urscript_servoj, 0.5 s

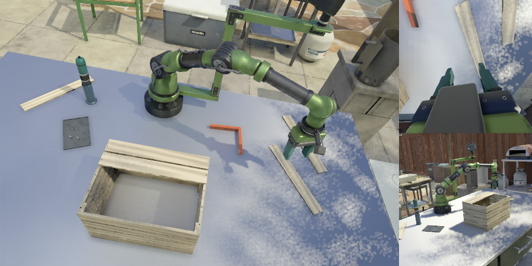R joints -54 51 20 50 -44 92 -156, 266 518 150, 4 6 -100, -31 95 5, 60. Camera 820 168 840, -64 1 -77, -13 98 12
servoj([-0.9455, 0.8927, 0.3520, 0.8729, -0.7596, 1.6006, -2.7159])
rq_move(91)

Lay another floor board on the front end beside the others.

servoj([-0.9640, 0.9990, 0.5262, 0.8654, -0.9096, 1.5250, -2.7162])
